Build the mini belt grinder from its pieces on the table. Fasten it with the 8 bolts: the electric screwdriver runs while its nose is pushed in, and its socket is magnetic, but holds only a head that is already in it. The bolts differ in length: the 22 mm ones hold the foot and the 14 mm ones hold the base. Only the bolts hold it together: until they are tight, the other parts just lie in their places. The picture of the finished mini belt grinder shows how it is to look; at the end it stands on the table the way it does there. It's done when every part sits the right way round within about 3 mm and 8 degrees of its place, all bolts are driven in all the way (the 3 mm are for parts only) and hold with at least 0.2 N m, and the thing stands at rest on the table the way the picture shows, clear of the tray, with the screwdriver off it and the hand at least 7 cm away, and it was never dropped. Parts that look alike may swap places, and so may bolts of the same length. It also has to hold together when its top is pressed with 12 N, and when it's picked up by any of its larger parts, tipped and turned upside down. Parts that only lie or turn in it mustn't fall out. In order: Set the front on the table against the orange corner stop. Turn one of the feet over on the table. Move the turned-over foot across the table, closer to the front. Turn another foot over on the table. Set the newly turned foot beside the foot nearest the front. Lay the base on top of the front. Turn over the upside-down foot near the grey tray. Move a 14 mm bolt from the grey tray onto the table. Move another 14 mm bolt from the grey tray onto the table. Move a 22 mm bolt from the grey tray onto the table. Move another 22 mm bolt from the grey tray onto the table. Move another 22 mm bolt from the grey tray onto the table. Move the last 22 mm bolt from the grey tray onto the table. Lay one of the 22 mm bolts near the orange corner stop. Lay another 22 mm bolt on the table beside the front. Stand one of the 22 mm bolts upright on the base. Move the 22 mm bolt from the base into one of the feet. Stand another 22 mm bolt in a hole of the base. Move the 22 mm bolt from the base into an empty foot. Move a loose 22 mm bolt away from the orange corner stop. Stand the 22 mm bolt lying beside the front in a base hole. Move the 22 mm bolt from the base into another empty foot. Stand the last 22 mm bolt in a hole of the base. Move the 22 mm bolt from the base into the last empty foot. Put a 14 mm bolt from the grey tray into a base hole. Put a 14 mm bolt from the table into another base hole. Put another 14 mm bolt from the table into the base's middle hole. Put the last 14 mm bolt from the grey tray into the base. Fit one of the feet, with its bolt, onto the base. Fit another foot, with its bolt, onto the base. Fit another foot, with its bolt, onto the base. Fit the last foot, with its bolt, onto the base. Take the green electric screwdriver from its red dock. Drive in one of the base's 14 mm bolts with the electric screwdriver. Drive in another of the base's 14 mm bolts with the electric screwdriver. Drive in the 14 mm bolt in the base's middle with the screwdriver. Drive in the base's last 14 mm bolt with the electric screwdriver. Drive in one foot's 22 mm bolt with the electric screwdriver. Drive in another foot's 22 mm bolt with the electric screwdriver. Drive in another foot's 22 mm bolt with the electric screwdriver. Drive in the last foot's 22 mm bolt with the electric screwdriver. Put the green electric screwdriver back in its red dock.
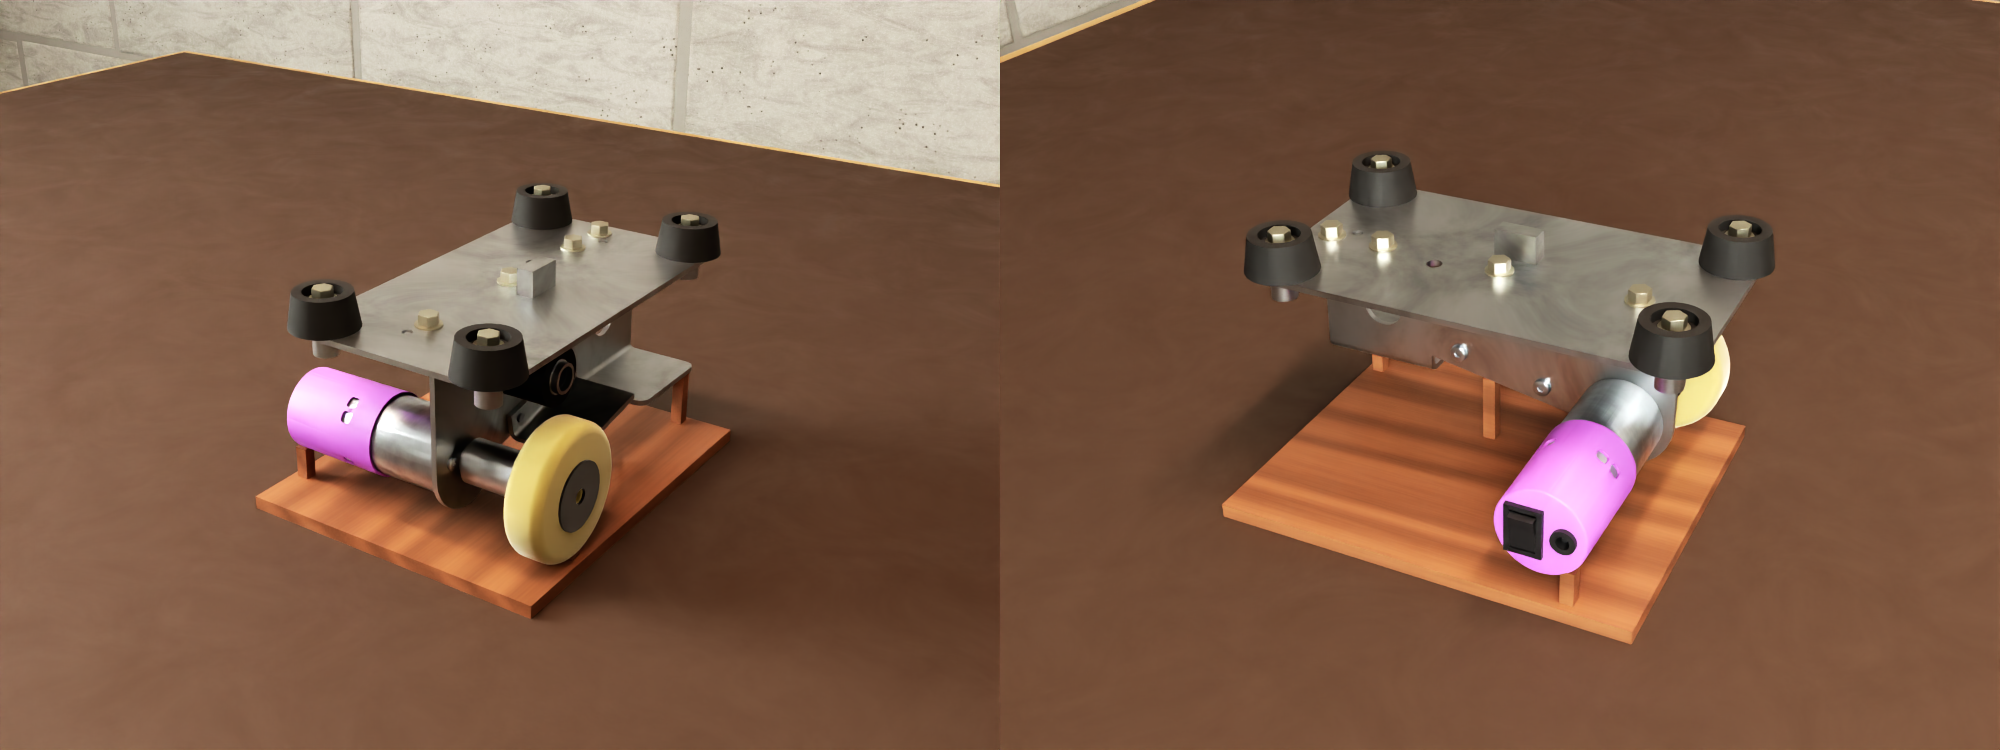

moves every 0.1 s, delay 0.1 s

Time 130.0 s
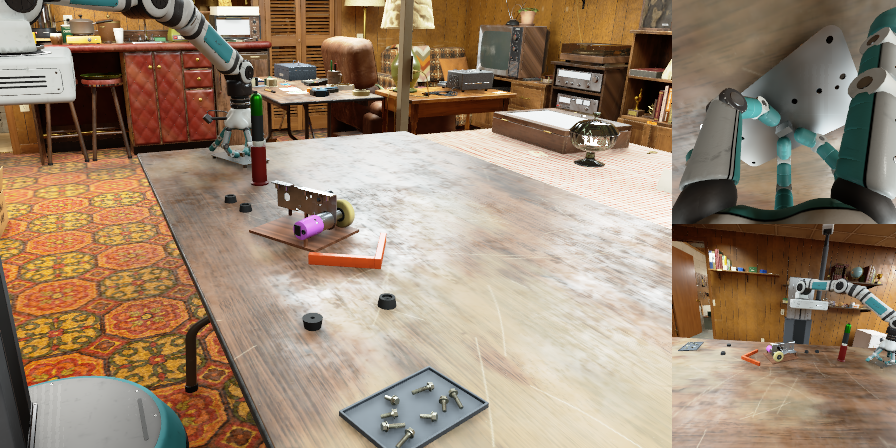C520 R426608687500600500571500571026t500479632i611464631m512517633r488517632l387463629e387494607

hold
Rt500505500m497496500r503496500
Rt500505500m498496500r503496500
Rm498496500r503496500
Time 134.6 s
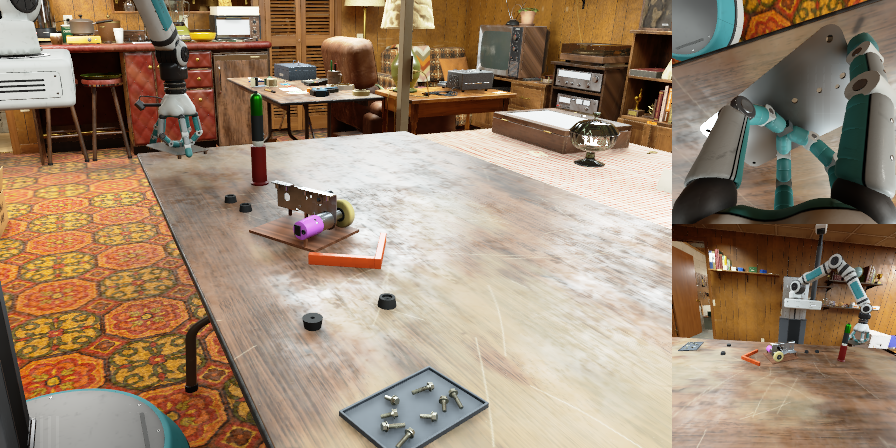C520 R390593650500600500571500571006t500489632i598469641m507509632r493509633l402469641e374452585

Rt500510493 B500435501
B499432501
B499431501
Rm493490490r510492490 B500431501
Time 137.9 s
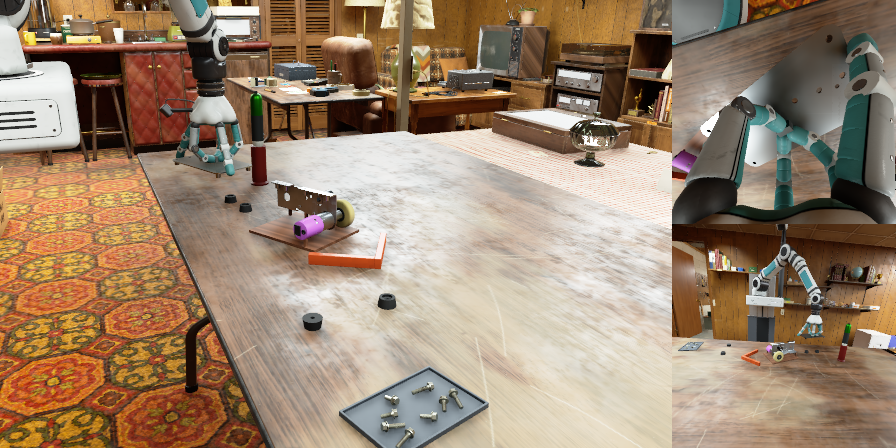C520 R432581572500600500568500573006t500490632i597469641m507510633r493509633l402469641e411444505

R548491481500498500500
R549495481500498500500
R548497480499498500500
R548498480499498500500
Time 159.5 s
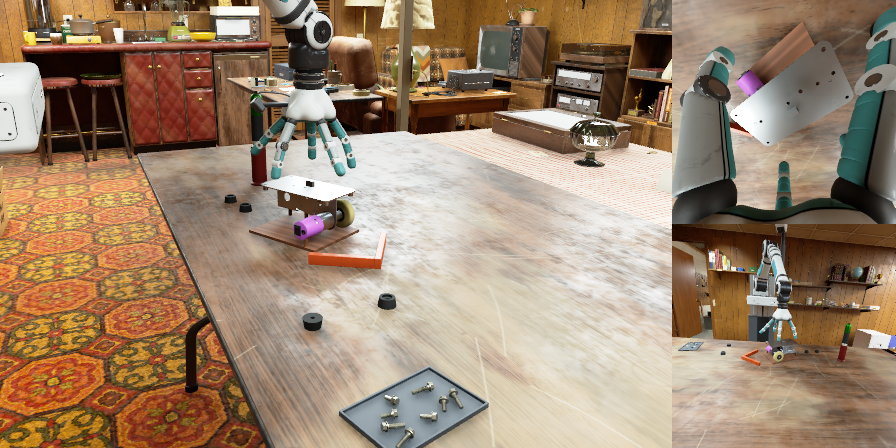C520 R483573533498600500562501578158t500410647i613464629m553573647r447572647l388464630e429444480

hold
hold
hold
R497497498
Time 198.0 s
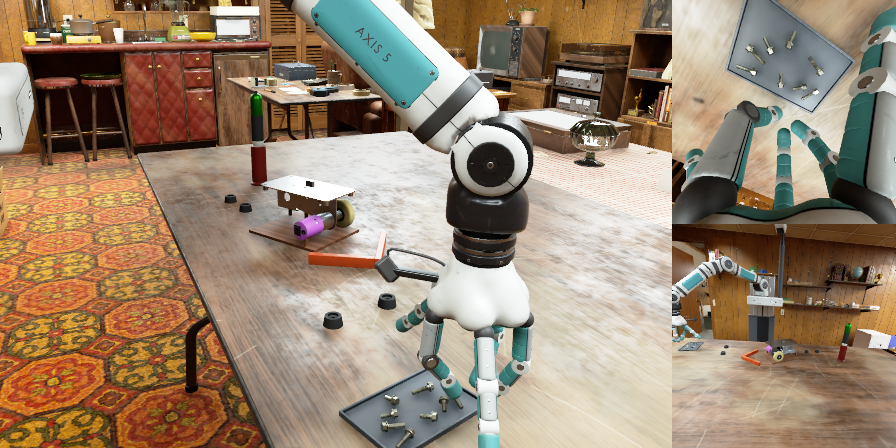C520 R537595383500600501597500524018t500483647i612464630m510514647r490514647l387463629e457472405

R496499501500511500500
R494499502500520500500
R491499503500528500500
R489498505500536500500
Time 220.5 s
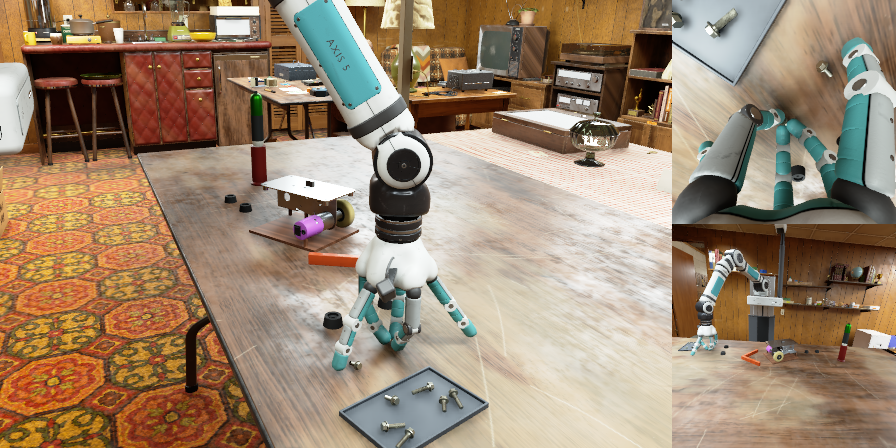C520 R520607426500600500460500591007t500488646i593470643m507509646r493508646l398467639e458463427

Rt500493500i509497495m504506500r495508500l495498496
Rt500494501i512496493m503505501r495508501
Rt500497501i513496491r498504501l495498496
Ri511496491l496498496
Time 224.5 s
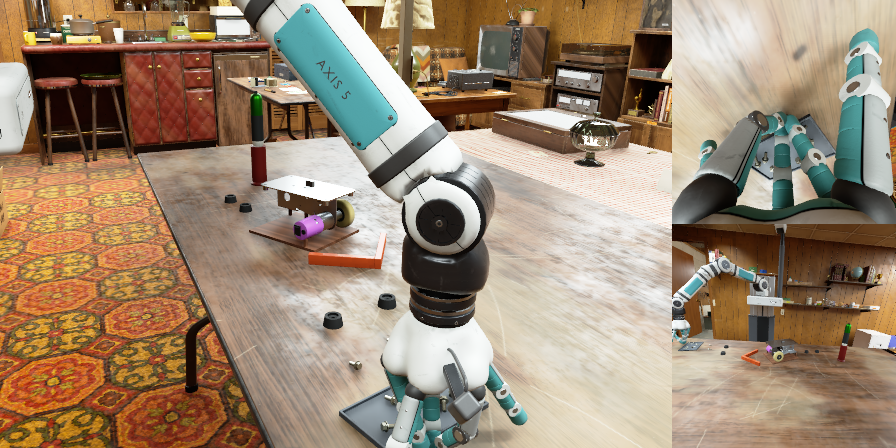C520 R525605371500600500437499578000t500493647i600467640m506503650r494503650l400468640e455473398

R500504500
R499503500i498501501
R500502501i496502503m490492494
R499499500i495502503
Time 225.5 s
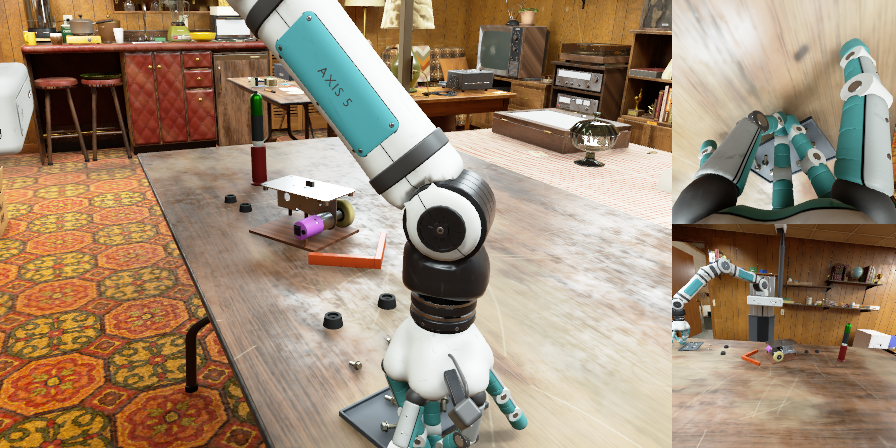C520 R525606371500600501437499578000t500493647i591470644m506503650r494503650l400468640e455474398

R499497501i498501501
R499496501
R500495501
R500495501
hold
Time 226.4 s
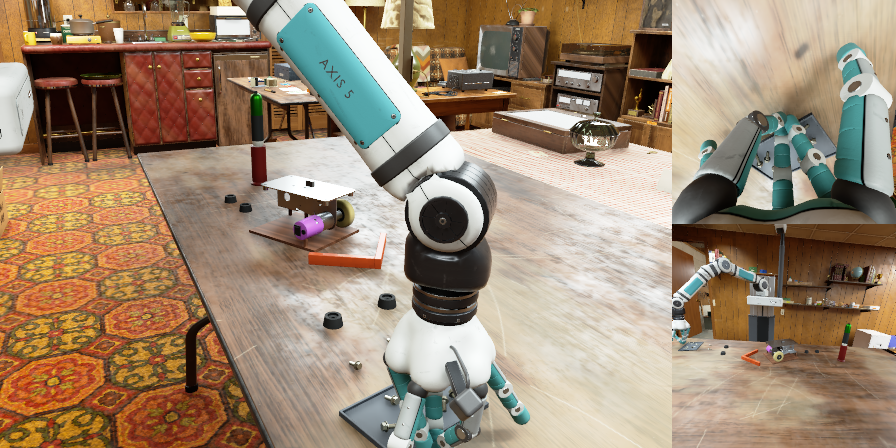C520 R526604372500600500438500578000t500493647i589471645m506503650r494503650l400468640e455473398

R498499501
R496499503
R495499504
R495498505
R495497505
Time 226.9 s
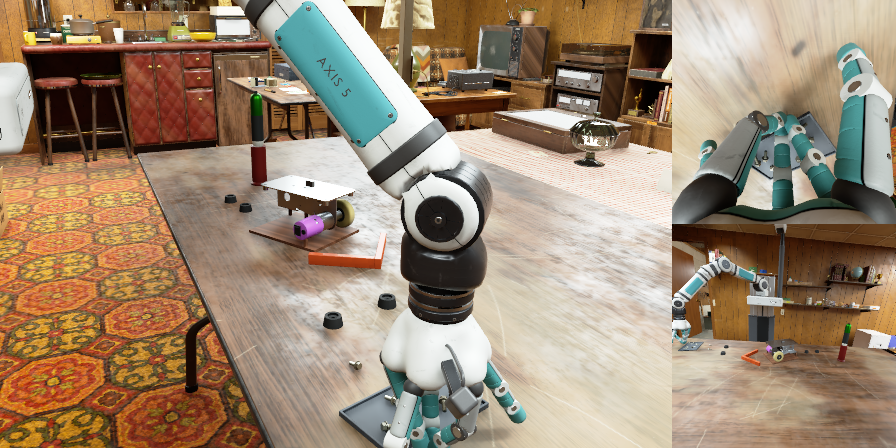C520 R525604372500600500438500578000t500493647i589471645m506503650r494503650l400468640e455472399

R495498505
R495499505
R494499506
R495499506
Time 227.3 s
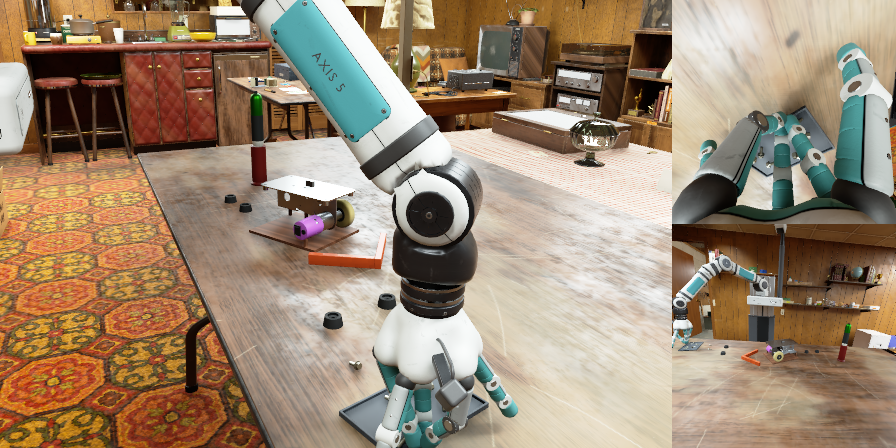C520 R523604374500600500438500578000t500493647i589471645m506503650r494503650l400468640e455470399

R495499505
R495499505
R496498505500499499500
R496499504
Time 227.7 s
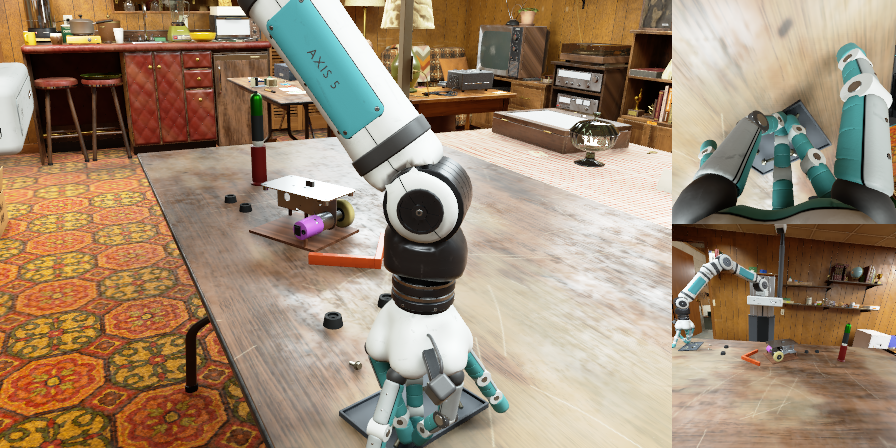C520 R521604376500600500438500578000t500493647i589471645m506503650r494503650l400468640e454468400

R497499503
hold
hold
hold
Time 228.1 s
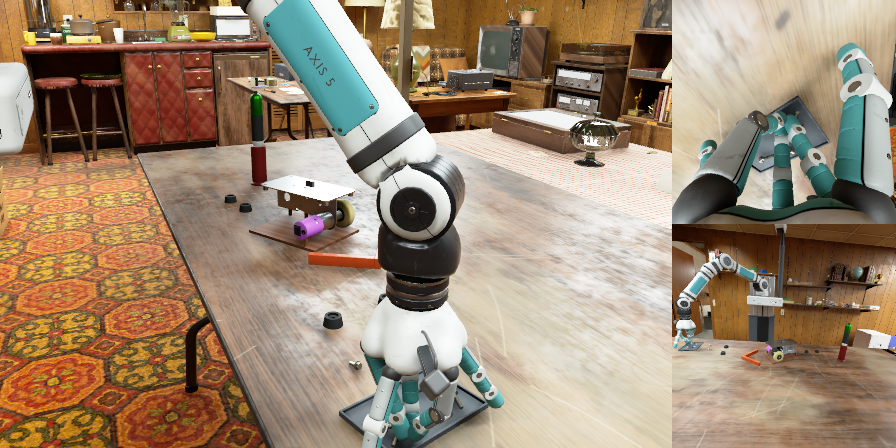C520 R520604378500600500437501578000t500493647i589471645m506503650r494503650l400468640e454467401

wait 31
R499497500t500509495i501500500
R500491499500501500500t500503497i508497496m494498497r506498497l496499497
R501487499500505500500t500495499i518494489m500506498r500506498l491497493
R500489502500515500500t500491500i517494489m504511497r496511497
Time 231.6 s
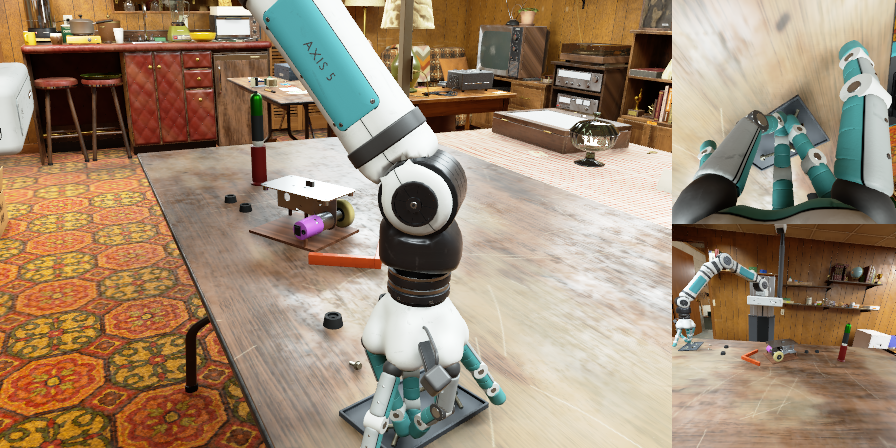C520 R521602377500600500438501579000t500492646i594470643m506503650r494503650l398467639e454466401

R499494505500527500500i512496491m505512499r495511499l494498495
R498497507500538500500i506498495m504509499r496509499l495498496
R498497508500544500500t500498500i504499496m502504499r498504499l496499496
R498498508500545500500t500499500r500501499l496499496
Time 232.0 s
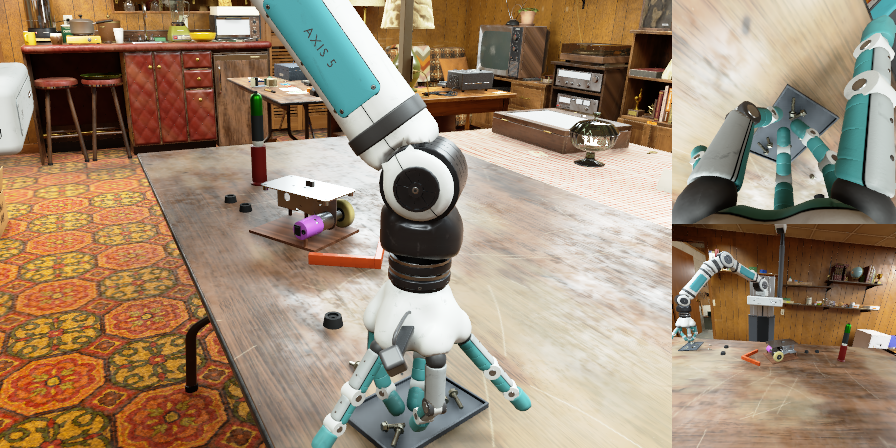C520 R521600379500600500478500598017t500484647i608465634m510514648r490513648l390464632e453464402

R499498508500546500500i504499496
R499499509500546500500i504499496
R499498509500546499500i504499496
R498498509500546499500
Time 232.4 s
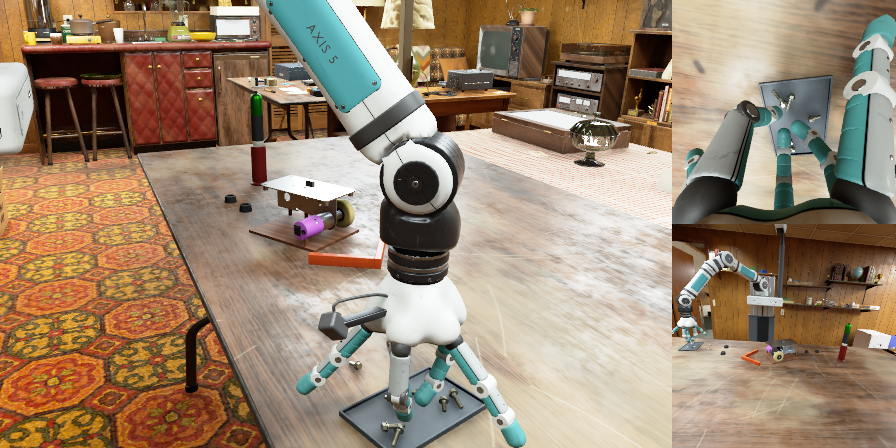C520 R521600383500600499545501589018t500483647i608465634m510514646r490514647l387464629e454463404

R498498509500546500500
R499499509500546500500
R499499509500546500500
R498498509501546500500i504498497
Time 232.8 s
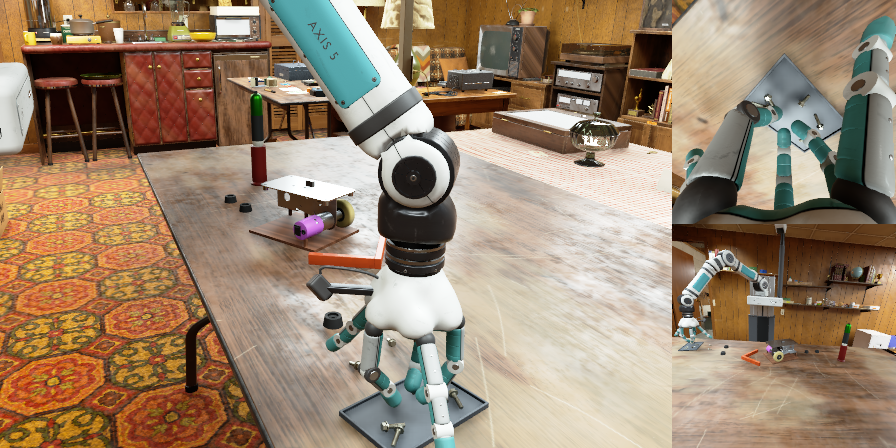C520 R520600387500600499591501541018t500483647i608465634m510514646r490514647l387464629e454462406

R497497510501546500500
R497497509500546500500
R498497509500546499500i503499497
R499498508500546499500
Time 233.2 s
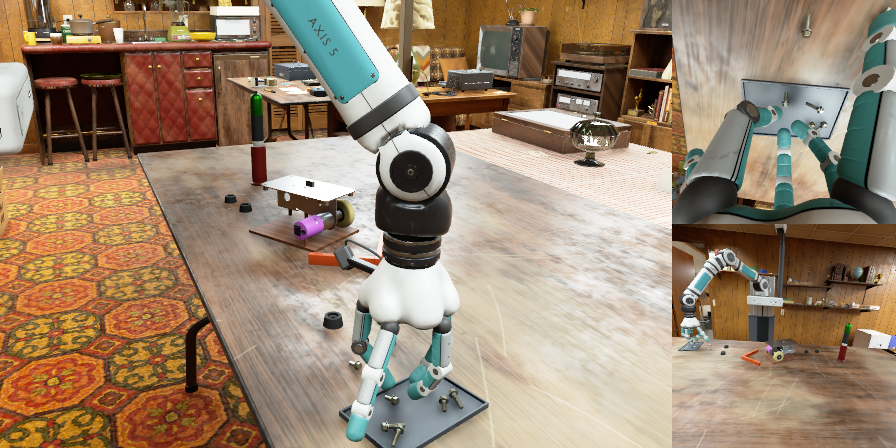C520 R520599390499600500598501482018t500483647i610464631m510514646r490514647l387464629e454461408

R499498508500546500500
R498498509500546500500
R498498510500546500500
R498498509500546500500
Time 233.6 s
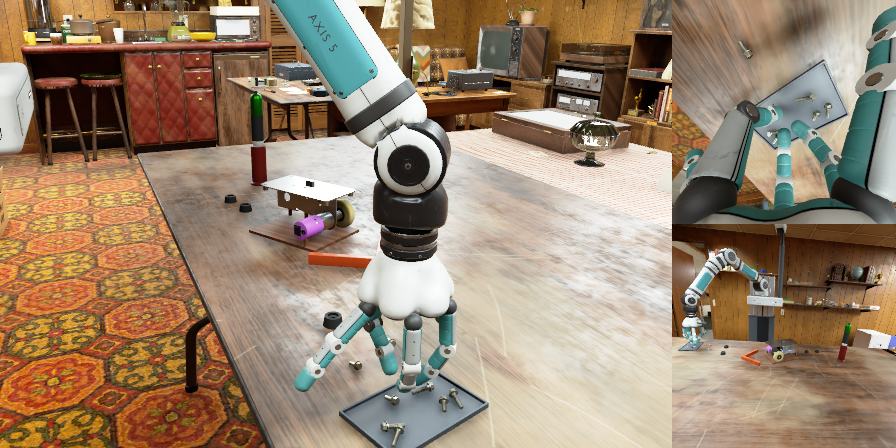C520 R519599394500600500558500418018t500483647i612463629m510514646r490514647l387464629e454459409

R498498509500546500500
R498498509500546500500
R498498509500546500500
R498497509500546499500
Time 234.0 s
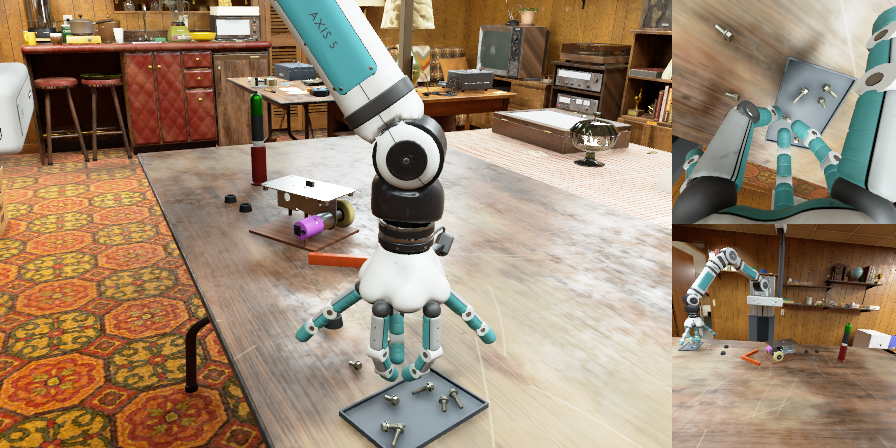C520 R519598398499600500493500400018t500483647i612463629m510514646r490514647l387464629e454459412

R499497509500546499500
R499497508500546500500
R499498508500545500500
R498498508500540500500
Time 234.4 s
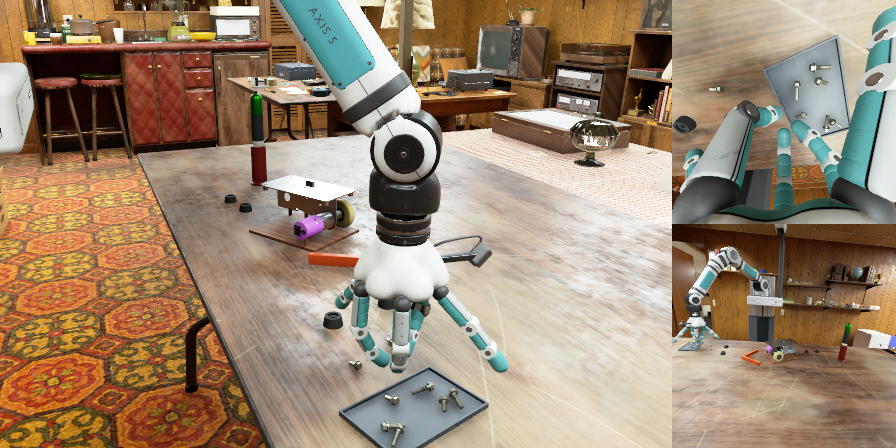C520 R519597402499600500431500427018t500483647i612463629m510514646r490514647l387464629e454457413

R497499507500533500500
R498499505500524500500
R500499503500516500500
R500499502
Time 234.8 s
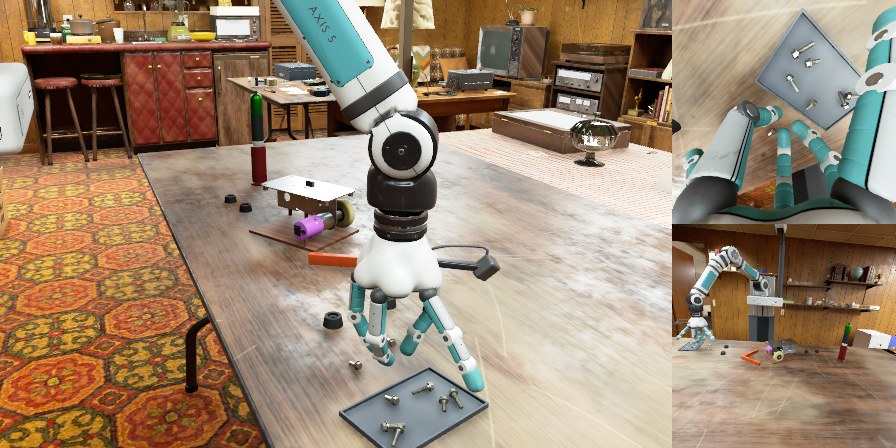C520 R518597404499600500407500464018t500483647i612463629m510514646r490514647l387464629e454457415

R499499501500502499500
hold
R499498500500500500500
hold
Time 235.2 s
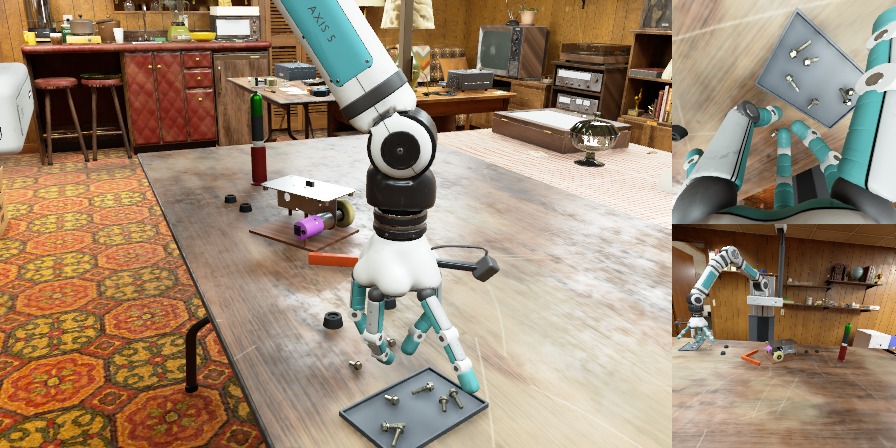C520 R518597405500600500405500468018t500483647i612463629m510514646r490514647l387464629e453456415

hold
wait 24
R502501498
R507503495500499500500
R513507492
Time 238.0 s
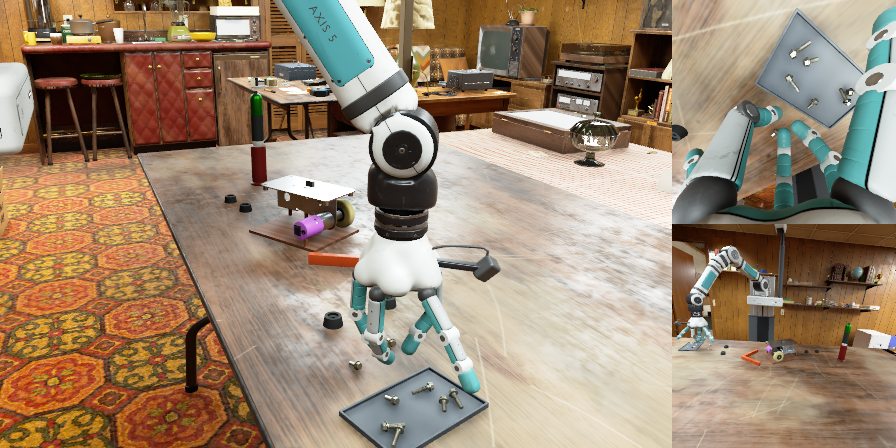C520 R519597404500600500405500468018t500483647i612463629m510514646r490514647l387464629e454457415

R517510490500498500500
R517513490
R512514493500499499500
R506512496500499499500
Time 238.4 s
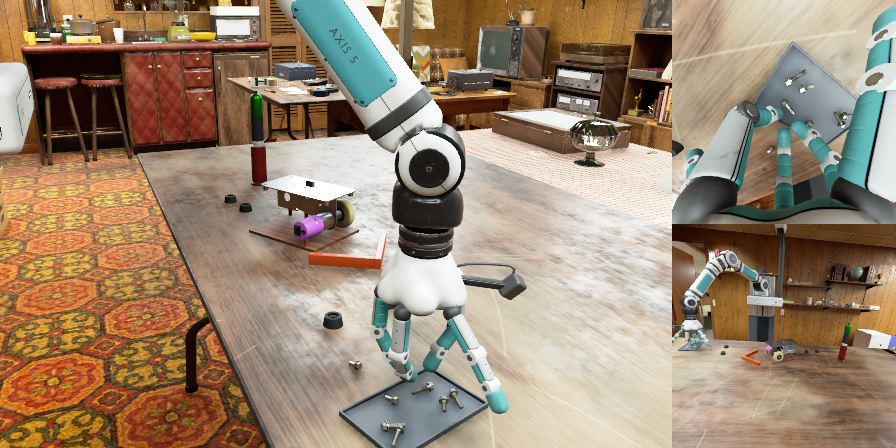C520 R526602400499600500406499465018t500483647i612463629m510514646r490514647l387464629e457465413

R502507498
R499504500
hold
hold
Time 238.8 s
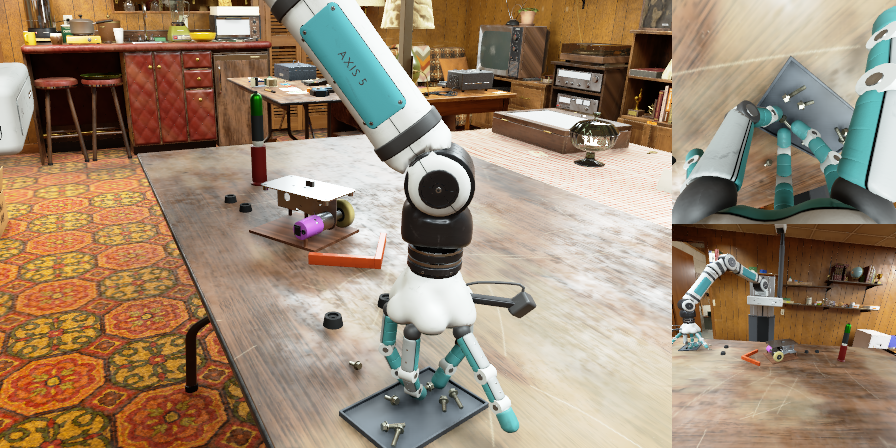C520 R528606399500600500407500464018t500483647i612463629m510514646r490514647l387464629e458470412

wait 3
Rr499500500
hold
Rt500499500
Rt500501500m499499500r501499500
Rt500505500m497497500r503496500
R499500500
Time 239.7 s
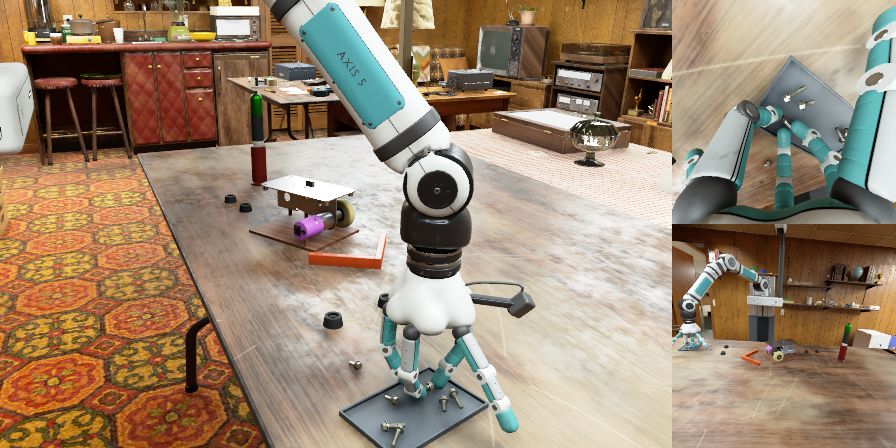C520 R528606400500600500407500464017t500484647i612463629m510514646r490513646l387464629e458469412

Rt500505500m497496500r503496500
Rt500501500m497496500r503496500
R499500500t500503498i499500501m499498498r502498498l501500501
Rt500506496i495502505m498497497r503497497l505501504
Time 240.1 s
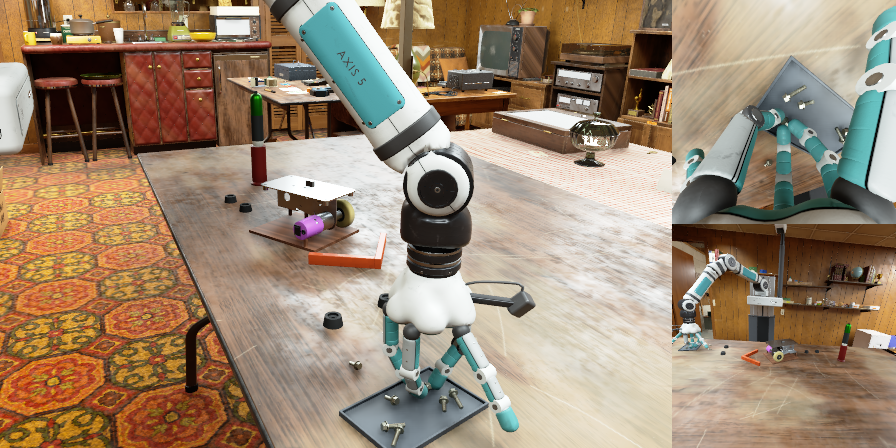C520 R527606399500600500407500464009t500487647i612463629m508511647r493509647l387464629e458469412

Ri494502505l506502505
Ri494502505m497497498l506502505
R499499500i494502505l506502505
Rt500504498i494502505l506502505
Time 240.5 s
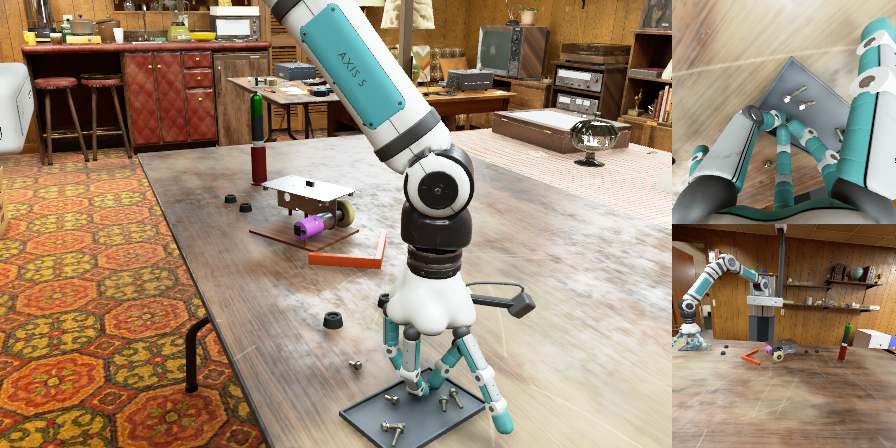C520 R528606400500600500407500464006t500489645i607465634m508510645r493508645l392465633e458470412

R499494500i494502505l506502504
R499488501i496501503m497498499l506502504
R502486509500497500500i499500500r503498499l507502504
R506489520500493500500t500503499i501500499m497498499l506502504
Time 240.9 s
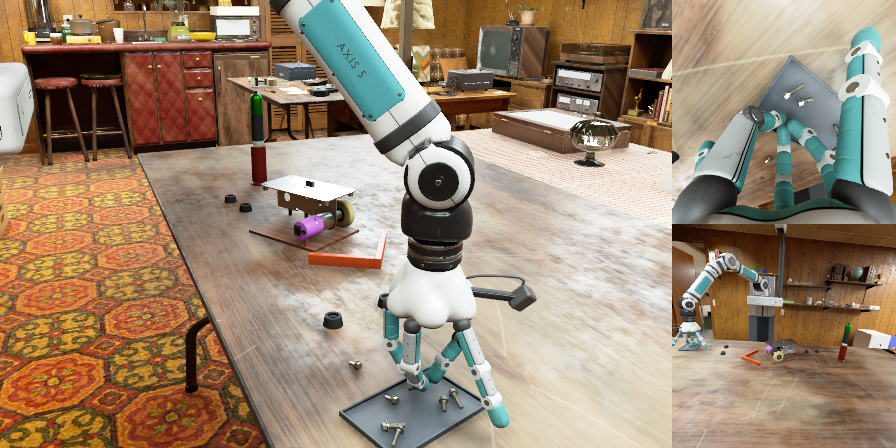C520 R528603400500600500407500464005t500491645i601467639m507509646r494508645l400468639e458468413

R510494532500488500500l505502503
R514497540500485500500
R516499541500484500500m496498498
R515501536500486500500l501500501
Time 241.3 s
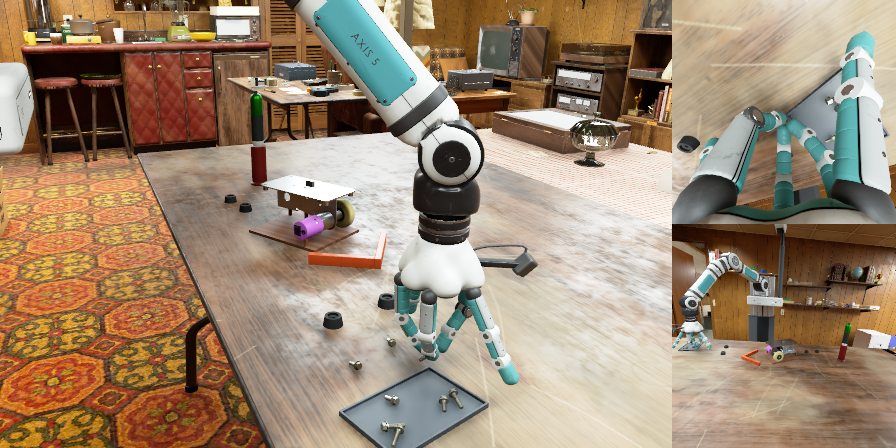C520 R533601414500600500415500447005t500491645i598468641m507509646r494508646l406470642e459468419

R510505524500491500500
R504510512500495500500
R501510504
R499507501
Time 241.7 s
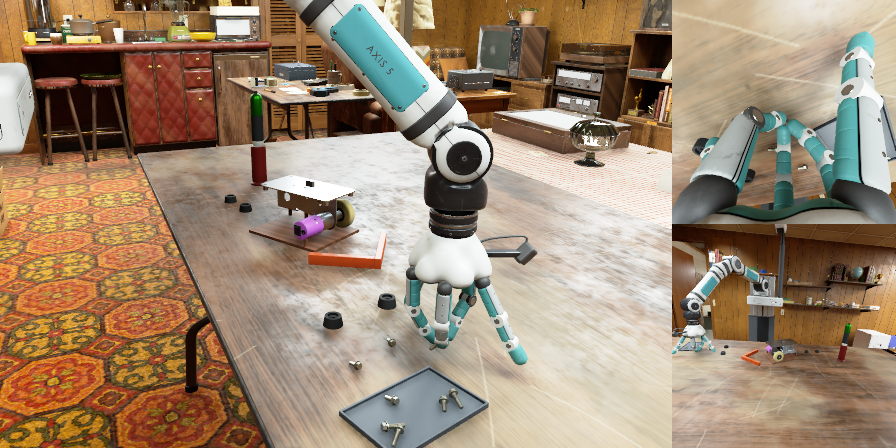C520 R537605423499600500422499437005t500491645i598468641m507509646r494508646l406470643e461473426

R499503500501500499500t500502499r504498498
Rm497498498r503498498
Rt500501499i501499499m499499499r501499499
Rt500500499i501500500m500501500r499500500
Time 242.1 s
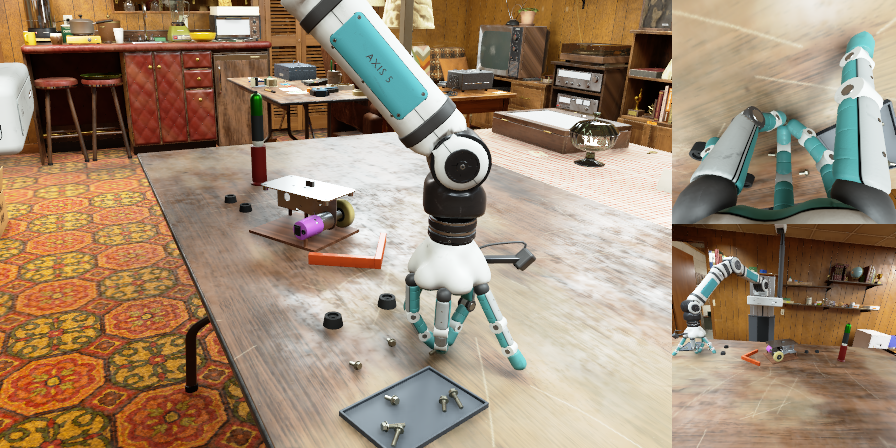C520 R537606423500600501422500437005t500491646i598468641m507509646r494508646l406470643e461475425

Rt500499500r499501500
Rm501501500
Rt500499500m501501500r499502500
Rt500497500m502502500r498503500l499500499
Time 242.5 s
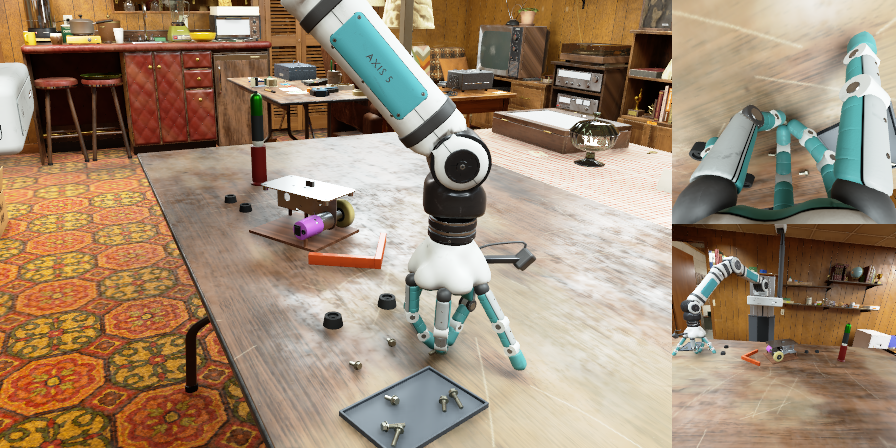C520 R537606423500600501422500437007t500490645i598468641m507510646r493509646l406470643e461475425

Rt500493500i507498495m504505500r496506500l491497494
Rt500493501i510497493l487496491
Rm502503501r498504501l486495490
Ri505498496l490496492
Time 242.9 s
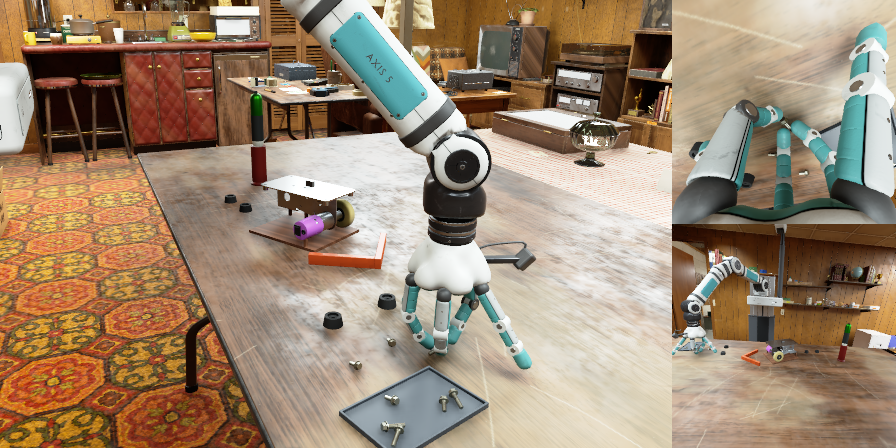C520 R537606423500600501422500437019t500483646i605466636m511514646r489514646l397467637e461475425

Ri504498497l493497494
Rt500499500i504498497l495499496
Ri504499496
Ri504499496
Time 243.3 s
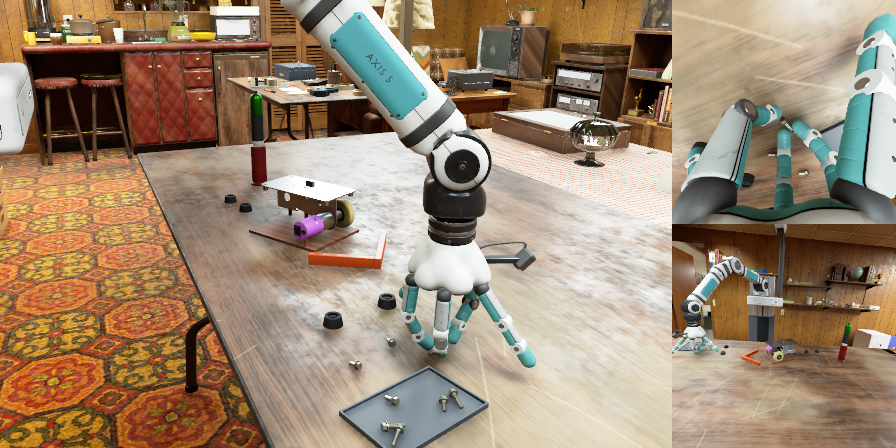C520 R537606423500600501422500437022t500481646i609465633m511515647r489515647l388464630e461475425

hold
Ri502499498
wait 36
R499496500
R499490501
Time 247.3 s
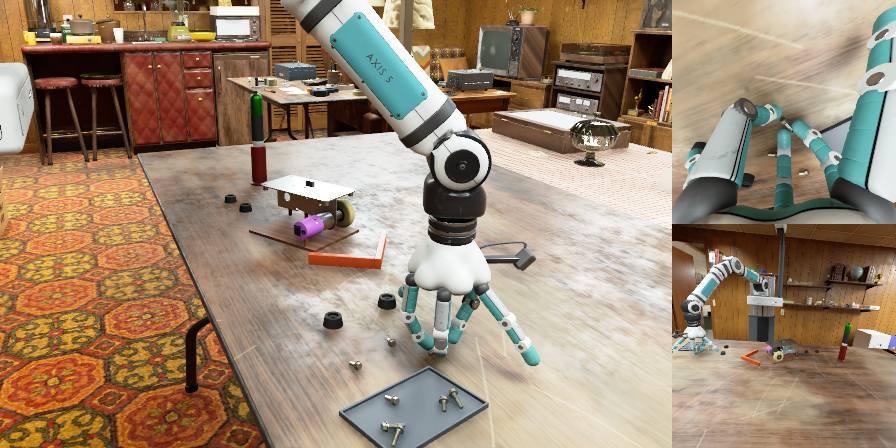C520 R537606423500600501422500437022t500481646i612463629m511515647r489515647l387464629e461475425

R498487495500494500500t500502500m499499500r501498500
R497488481500481500500t500503499i499500501m498497499r502497499l501500501
R494492467500470500500t500505498i495502505m497495498r503496498l504501504
R492493459500462500500t500505498i494502505m497496498r503496498l506502505
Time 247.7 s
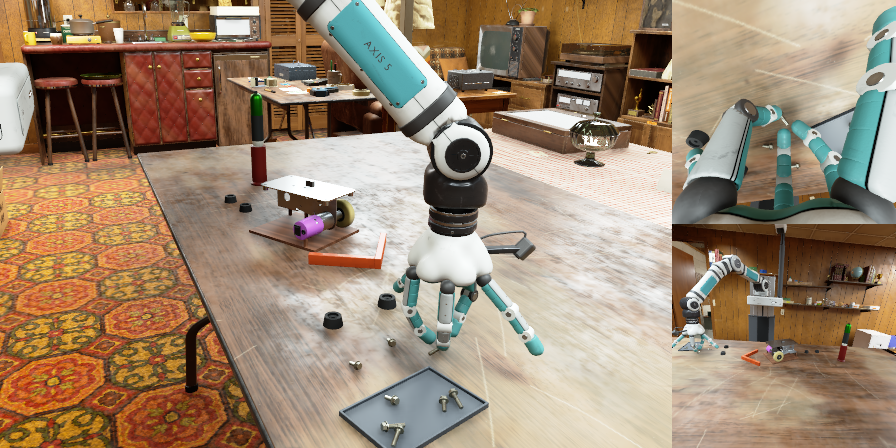C520 R536602420500600500431500428019t500483646i612463629m510514647r490514647l387464629e460471424

R491494455500458500500t500499501i501500499m501501500r499501500l499499499
R492494455500456500500r499502501
R493493457499457500500
R493492461499461500500
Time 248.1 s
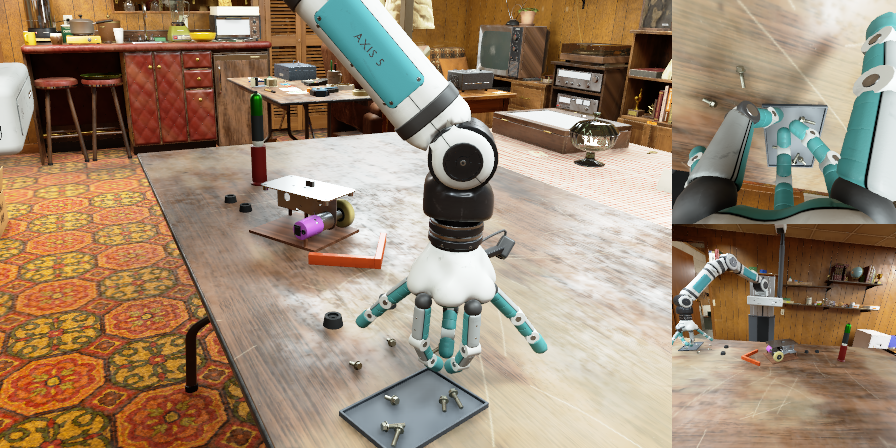C520 R533600401500600501483501401016t500484646i611464631m509512646r491513646l389464631e458469414

R493493467500467500500
R496495475500476500500
R498497484499484500500
R499499493499492500500
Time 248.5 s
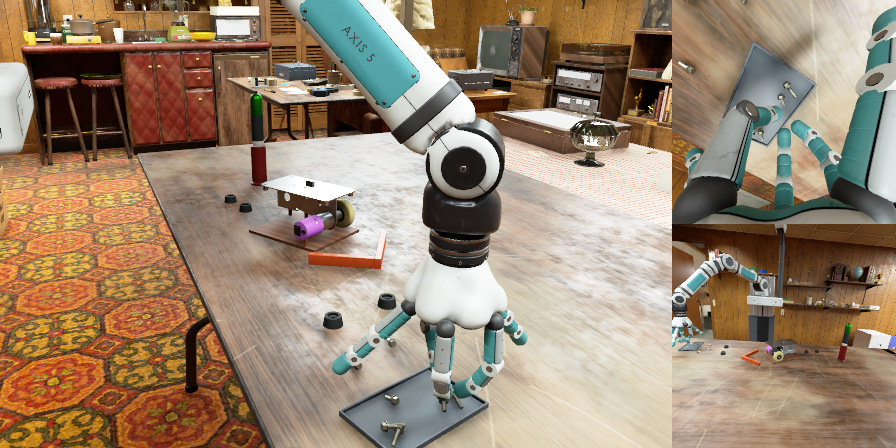C520 R531597387500600501532501405018t500483646i612464630m510514646r490513646l387463629e456468407

hold
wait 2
R499498500
hold
hold
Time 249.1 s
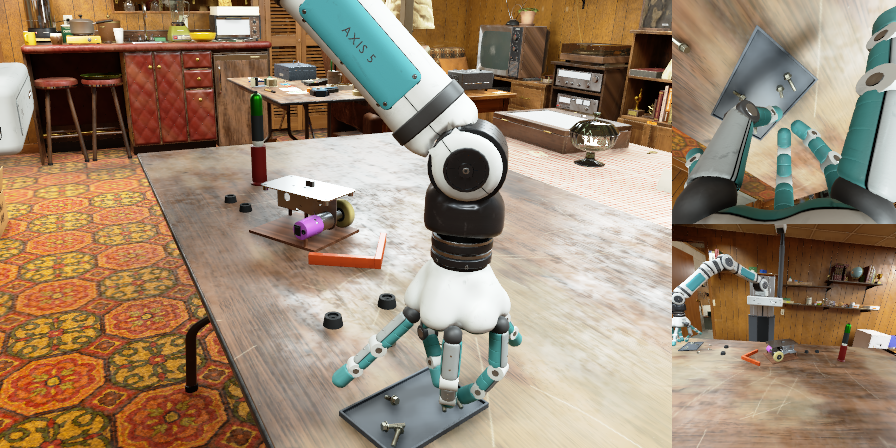C520 R532597385500600500538500408018t500483646i612464629m510514646r490513646l387463629e456469406

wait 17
R499500502
R501502506
R504505512
R508508518
R509511521
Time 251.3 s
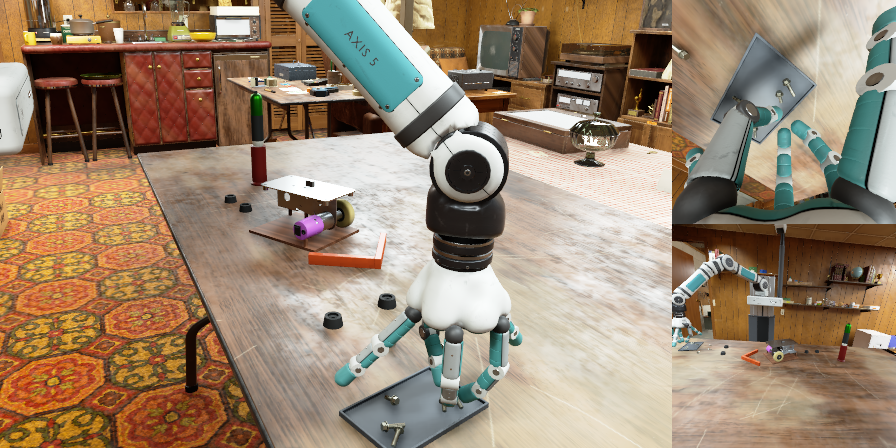C520 R533599387500600500538500408018t500483646i612464629m510514646r490513646l387463629e457470407

R507512518
R504512511
R501509505
R499506502
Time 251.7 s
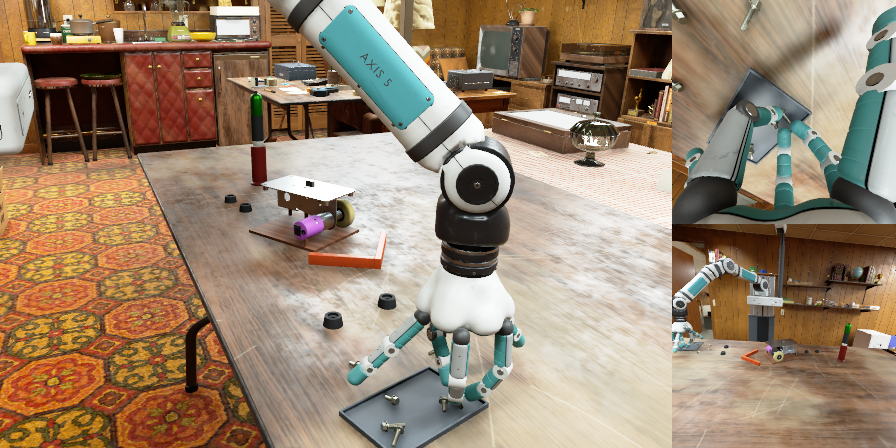C520 R536604395499600500538500408018t500483646i612464629m510514646r490513646l387463629e459476411

R499502501
hold
hold
hold
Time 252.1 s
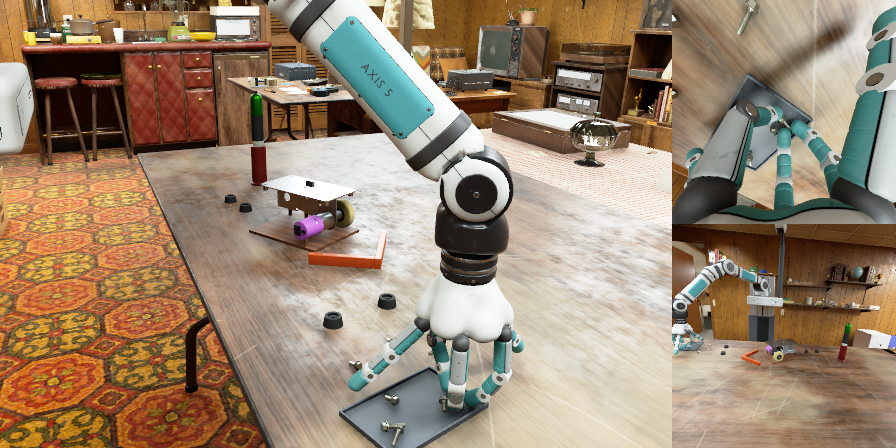C520 R536606395500600500538500408018t500483646i612464629m510514646r490513646l387463629e460477411

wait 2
R499499500
R499500500
hold
Rt500503500m498498500r501498500
Rt500504500m497497500r502497500
